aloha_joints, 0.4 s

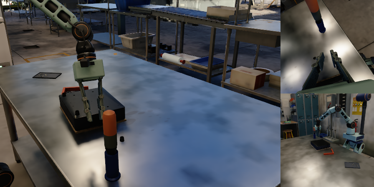R joints 10 38 -32 96 -6 42 74, 435 -395 122, -12 -40 -91, -97 25 1, 27. Torso joints 281. Base. Camera 80 -1136 532, 55 74 -38, 80 -59 -1
[0.166, 0.668, -0.567, 1.672, -0.100, 0.736, 1.295, 0.19, 0.281, 0.000, 0.000, 0.000]

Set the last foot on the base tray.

[0.343, 0.702, -0.405, 1.542, 0.017, 0.813, 1.079, 0.31, 0.281, 0.000, 0.000, 0.000]
